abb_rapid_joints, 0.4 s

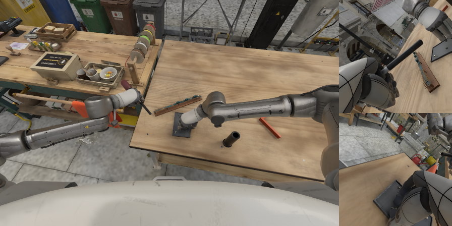R joints 52 53 -90 120 68 -34 -22, 437 -92 7, 0 0 -100, -14 99 0, 2, tips 18 38 122, 19 64 124, 7 47 80, -11 43 71. L joints 24 59 -63 115 -5 -15 42, 559 153 93, 45 -22 -87, -42 80 -42, 0, tips 24 -69 112, 22 -45 68, 6 -43 69, -11 -41 63. Torso joints 758. Base. Head 0 58. Camera 124 1 681, 53 0 -85, 0 -100 0
T_ROB_R: MoveAbsJ [52.3,52.9,-89.6,119.8,67.8,-34.1,-22.4], vmax, fine, tool0;
T_ROB_R: g_MoveTo 1.5;
T_ROB_R: Set_thumb [17.6,37.9,122.0];
T_ROB_R: Set_index [18.8,64.3,123.8];
T_ROB_R: Set_middle [6.8,47.0,79.9];
T_ROB_R: Set_ring [-10.8,43.3,71.1];
T_ROB_L: MoveAbsJ [24.3,59.3,-62.9,114.6,-5.3,-14.9,41.5], vmax, fine, tool0;
T_ROB_L: g_MoveTo 0.0;
T_ROB_L: Set_thumb [23.6,-68.8,112.2];
T_ROB_L: Set_index [22.4,-45.1,68.4];
T_ROB_L: Set_middle [5.6,-43.4,68.8];
T_ROB_L: Set_ring [-11.2,-40.6,63.2];
Set_torso [757.7];
Set_base [0.0,0.0,0.0];
Set_head [0.0,58.1];

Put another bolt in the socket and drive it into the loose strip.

T_ROB_R: MoveAbsJ [52.2,52.9,-89.7,119.6,68.0,-33.9,-22.6], vmax, fine, tool0;
T_ROB_R: g_MoveTo 0.0;
T_ROB_R: Set_thumb [18.7,42.2,122.0];
T_ROB_R: Set_index [18.8,59.2,123.8];
T_ROB_R: Set_middle [6.6,47.5,80.0];
T_ROB_R: Set_ring [-10.8,43.4,71.1];
T_ROB_L: MoveAbsJ [24.5,59.4,-63.1,114.7,-5.2,-15.1,41.6], vmax, fine, tool0;
T_ROB_L: Set_thumb [24.4,-70.9,110.8];
T_ROB_L: Set_index [22.0,-44.4,67.5];
T_ROB_L: Set_middle [5.5,-47.4,67.8];
T_ROB_L: Set_ring [-10.9,-42.6,60.4];
Set_base [0.0,0.1,0.0];
